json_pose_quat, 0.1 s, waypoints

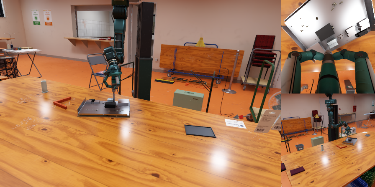R 148 362 126, 1 0 -100, 36 -93 0, 24, tips 0 -20 136, 18 11 136, -16 10 136. Base. Camera 199 1485 494, -19 -92 -34, -98 19 5
{"arm": {"position": [0.148, 0.362, 0.126], "rotation": [0.001, 0.983, 0.182, 0.005], "gripper": 0.024, "thumb": [0.000, -0.020, 0.136], "index": [0.018, 0.011, 0.136], "middle": [-0.016, 0.010, 0.136]}, "base": [0.000, 0.000, 0.000]}

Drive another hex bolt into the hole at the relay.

{"arm": {"position": [0.148, 0.362, 0.125], "rotation": [0.004, 0.983, 0.182, 0.003], "gripper": 0.010, "thumb": [0.000, -0.006, 0.127], "index": [0.003, -0.006, 0.120], "middle": [-0.006, -0.007, 0.124]}, "base": [0.000, 0.000, -0.001]}
